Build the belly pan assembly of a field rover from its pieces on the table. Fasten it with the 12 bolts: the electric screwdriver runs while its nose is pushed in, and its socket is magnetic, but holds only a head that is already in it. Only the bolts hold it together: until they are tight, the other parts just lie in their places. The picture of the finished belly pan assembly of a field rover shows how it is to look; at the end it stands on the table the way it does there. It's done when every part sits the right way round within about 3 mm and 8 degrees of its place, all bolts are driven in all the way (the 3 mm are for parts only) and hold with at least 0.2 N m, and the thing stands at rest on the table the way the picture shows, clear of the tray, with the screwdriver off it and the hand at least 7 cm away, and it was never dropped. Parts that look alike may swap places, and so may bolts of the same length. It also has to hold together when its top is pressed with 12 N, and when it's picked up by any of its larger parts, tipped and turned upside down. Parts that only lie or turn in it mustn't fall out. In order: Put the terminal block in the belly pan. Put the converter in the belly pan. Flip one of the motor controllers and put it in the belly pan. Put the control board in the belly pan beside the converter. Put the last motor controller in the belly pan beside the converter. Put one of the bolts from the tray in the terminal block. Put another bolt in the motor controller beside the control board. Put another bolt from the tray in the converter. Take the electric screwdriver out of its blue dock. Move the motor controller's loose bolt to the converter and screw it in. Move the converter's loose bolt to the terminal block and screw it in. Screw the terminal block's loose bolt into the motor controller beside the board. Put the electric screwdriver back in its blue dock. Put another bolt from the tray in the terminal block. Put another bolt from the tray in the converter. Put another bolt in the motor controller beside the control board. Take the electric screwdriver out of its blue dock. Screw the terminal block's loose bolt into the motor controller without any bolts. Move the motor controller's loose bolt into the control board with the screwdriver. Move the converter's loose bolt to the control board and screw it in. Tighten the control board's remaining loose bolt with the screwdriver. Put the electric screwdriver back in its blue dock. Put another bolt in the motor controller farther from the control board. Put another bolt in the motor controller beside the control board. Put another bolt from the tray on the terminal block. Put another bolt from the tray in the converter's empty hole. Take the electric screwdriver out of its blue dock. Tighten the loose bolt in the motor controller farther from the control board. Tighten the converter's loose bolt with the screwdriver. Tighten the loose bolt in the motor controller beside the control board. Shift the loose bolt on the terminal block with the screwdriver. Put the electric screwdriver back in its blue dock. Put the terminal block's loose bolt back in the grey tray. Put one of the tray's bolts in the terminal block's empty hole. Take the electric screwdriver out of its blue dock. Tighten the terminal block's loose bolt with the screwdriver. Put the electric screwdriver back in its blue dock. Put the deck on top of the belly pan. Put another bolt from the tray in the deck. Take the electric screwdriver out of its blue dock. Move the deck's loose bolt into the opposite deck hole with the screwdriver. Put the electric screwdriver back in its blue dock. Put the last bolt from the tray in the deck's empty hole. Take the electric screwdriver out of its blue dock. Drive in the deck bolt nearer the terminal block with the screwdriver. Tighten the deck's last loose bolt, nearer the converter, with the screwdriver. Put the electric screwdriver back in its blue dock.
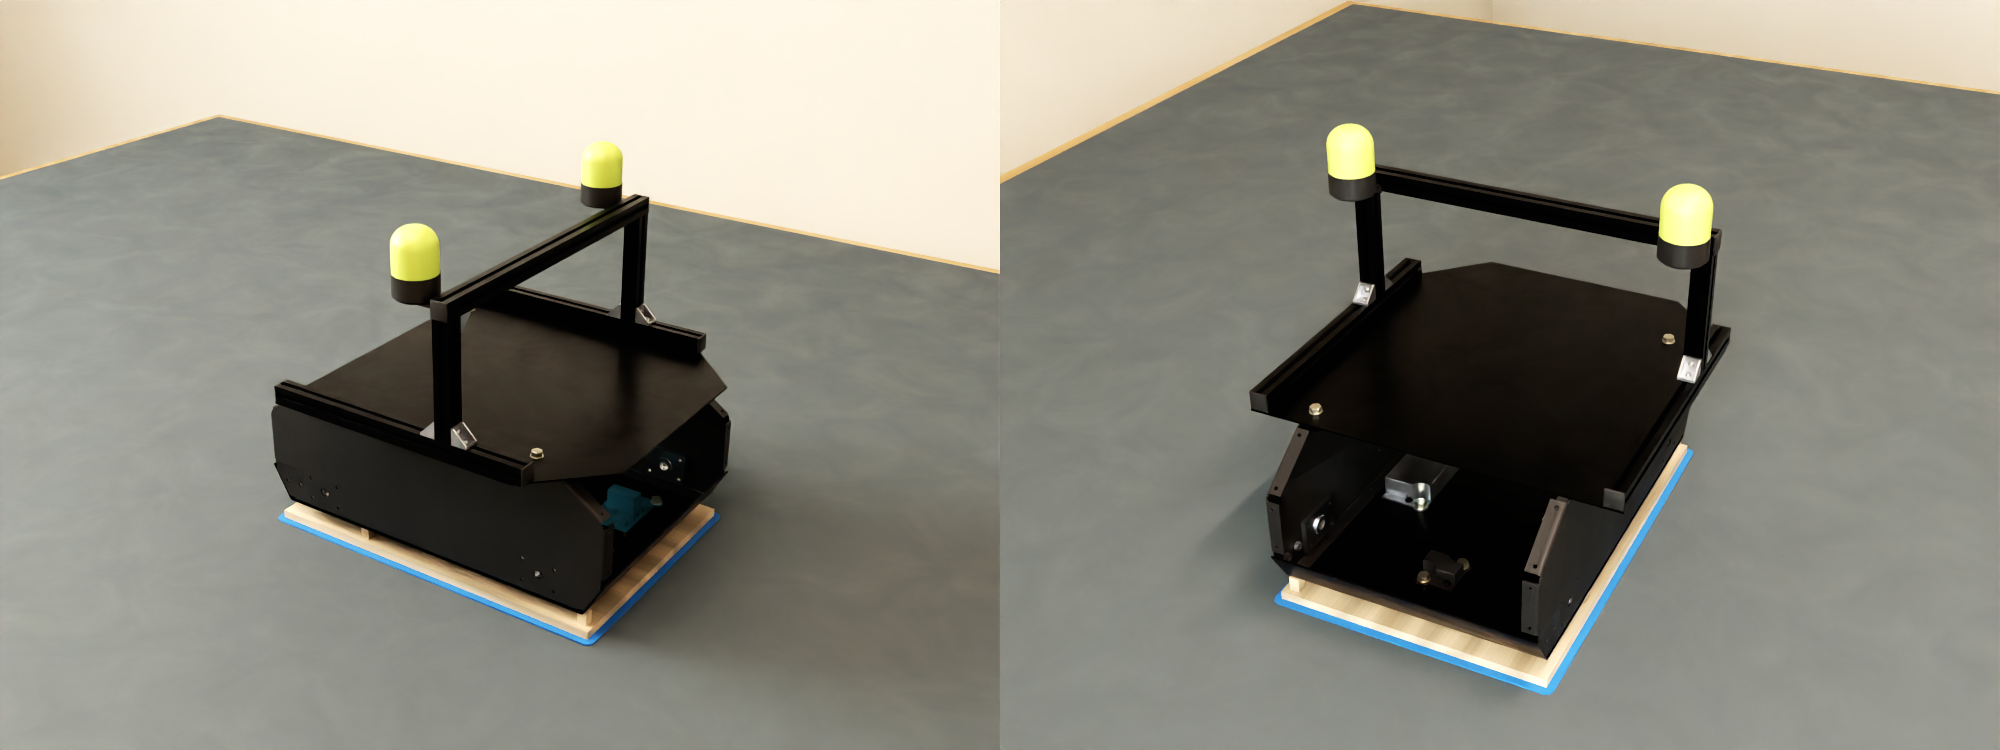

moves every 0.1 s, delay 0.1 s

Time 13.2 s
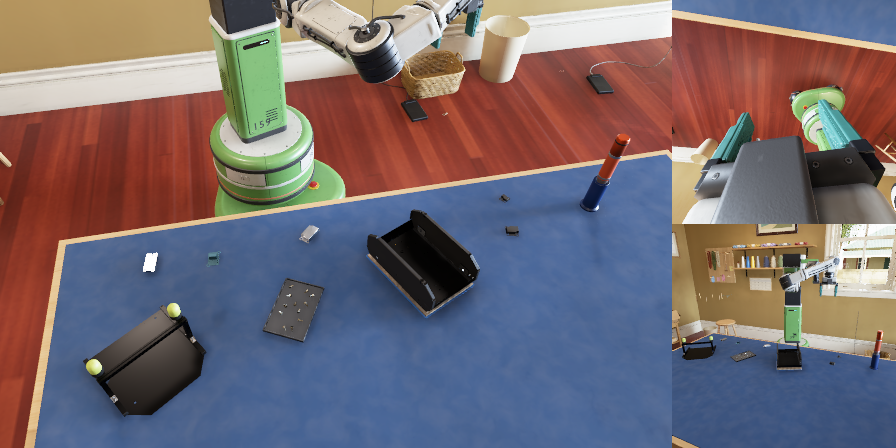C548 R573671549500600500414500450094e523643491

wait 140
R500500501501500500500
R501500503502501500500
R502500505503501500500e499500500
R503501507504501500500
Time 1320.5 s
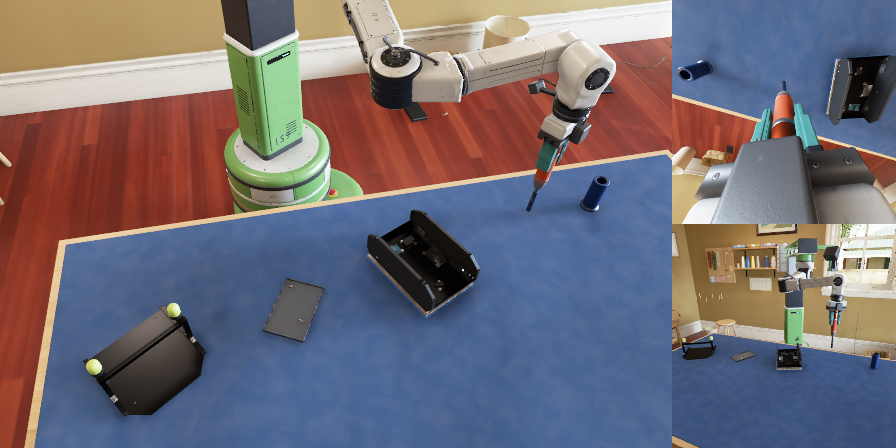C548 R619695469499600501429500430030e534646474

R545497529500490500500
R546496528500490500500
R547495527500490499500e546492521
R547496526500490499500
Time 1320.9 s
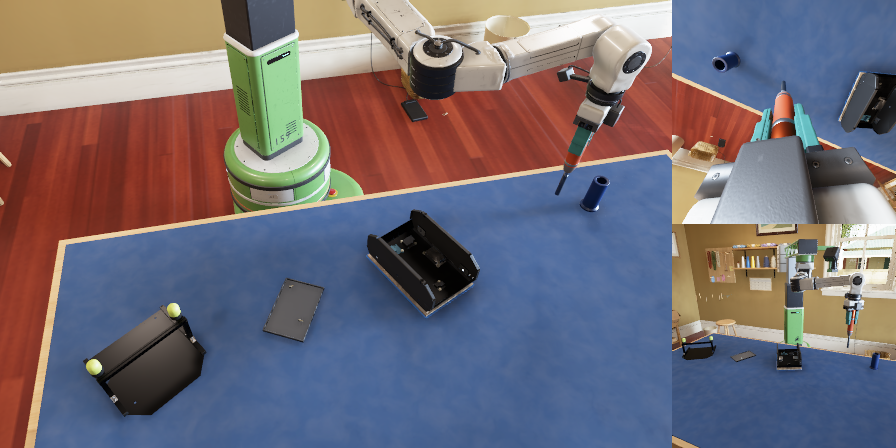C548 R639695481498600501440500420030e554644480

R545495525499490499500
R545496526500490500500
R545498525500490500500e544492535
R543503524500490499500
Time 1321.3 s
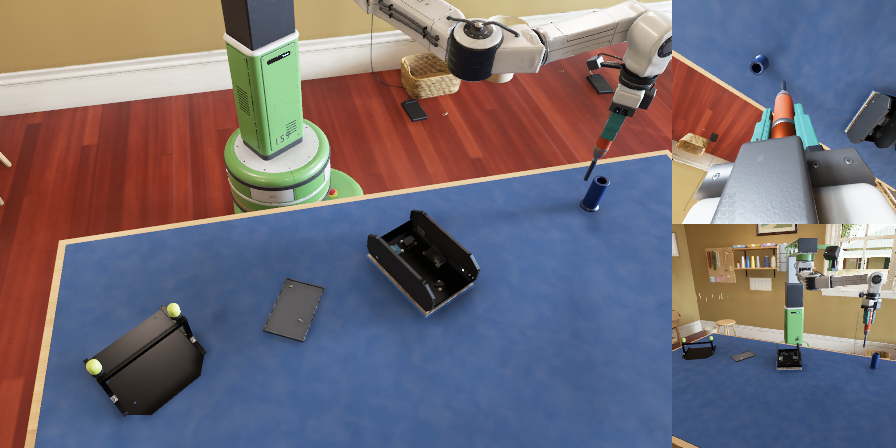C548 R658693492499600501453500412030e573641492

R530511517499493499500
R516517509
R505516501
hold
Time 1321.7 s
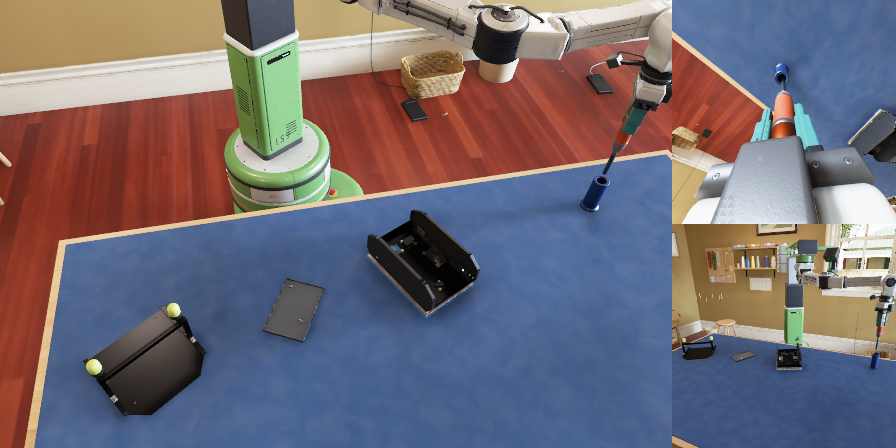C548 R672698500499600500462500407030e586642504

R499499500
hold
hold
hold
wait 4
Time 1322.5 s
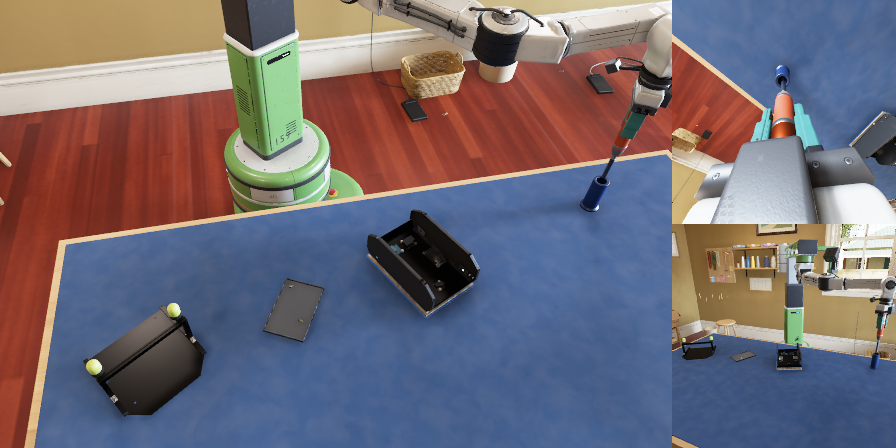C548 R672700500499600500462500407030e586643505

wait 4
R500499500
R499508500
R499519501
R498528500
R497532500
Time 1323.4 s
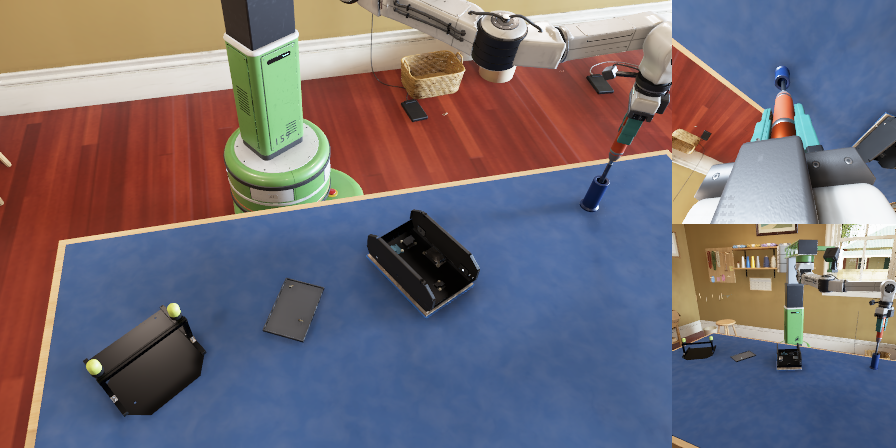C548 R672706500499600500462500407030e586645505

R498531500
R500526501
R502519501
R502512500e502503504
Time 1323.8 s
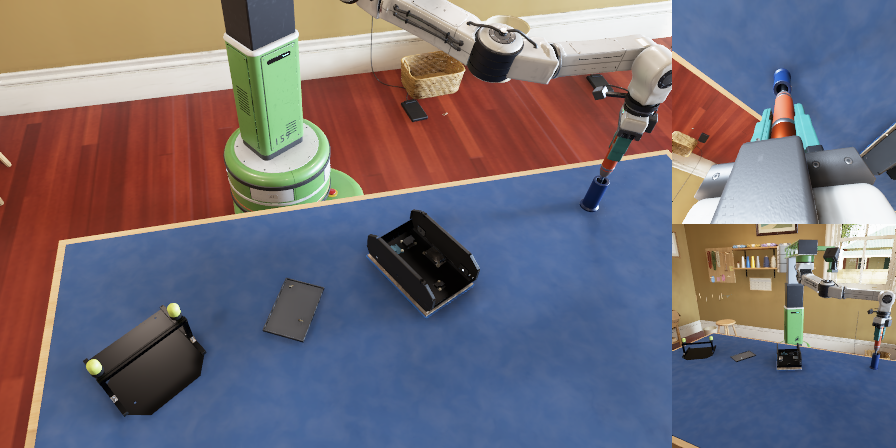C548 R672719500499600500462500407030e586654507

R501509500
R501508500
R500509501
R499509501
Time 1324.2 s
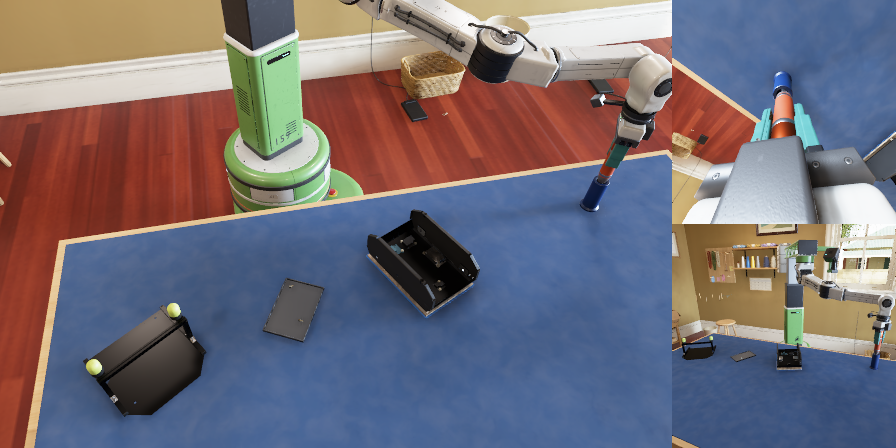C548 R672723500499600500462500407030e587655508

R499506500
R499502499
hold
hold
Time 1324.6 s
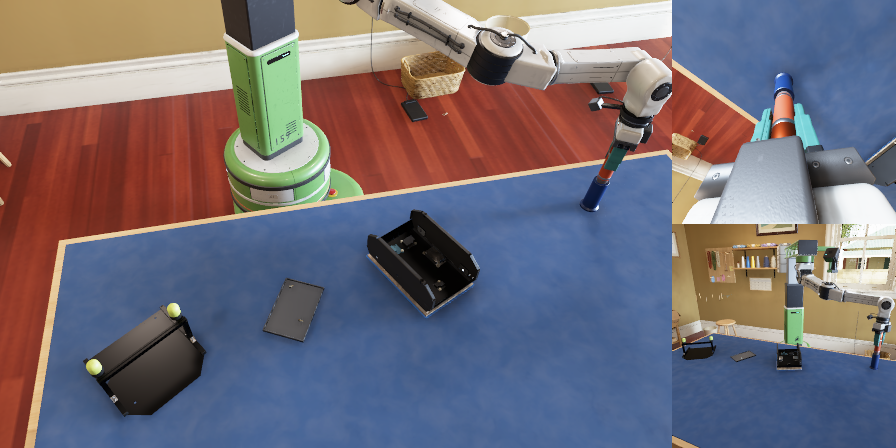C548 R672725500500600501462501407030e587656508

hold
R499501499500500501520
hold
R499501499499500500500
R499501500
